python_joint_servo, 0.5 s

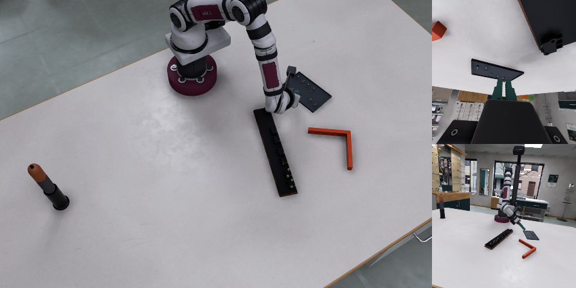R joints -13 47 112 39 66 5, 266 233 56, -38 63 -67, -86 -52 0, 6. Camera 888 -409 1184, -44 25 -86, 50 86 -1
arm.servo_j([-0.220, 0.827, 1.959, 0.672, 1.154, 0.090])
arm.gripper.move(0.006)

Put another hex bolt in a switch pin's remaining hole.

arm.servo_j([-0.331, 0.731, 1.707, 0.059, 1.052, 0.790])
